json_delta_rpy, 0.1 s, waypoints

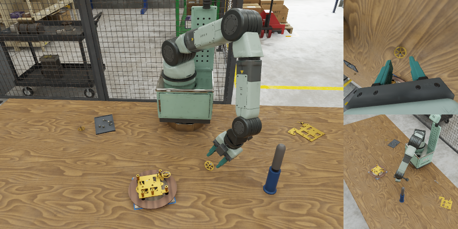R 346 136 70, -20 -40 -89, 63 65 -43, 46. Camera 1105 63 806, -82 -10 -57, -10 99 -3

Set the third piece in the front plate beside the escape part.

{"arm": {"position": {"x": 0.0, "y": 0.2, "z": 0.3}, "rotation": {"roll": 0.2, "pitch": 0.4, "yaw": 0.2}, "grip": 0.46}}
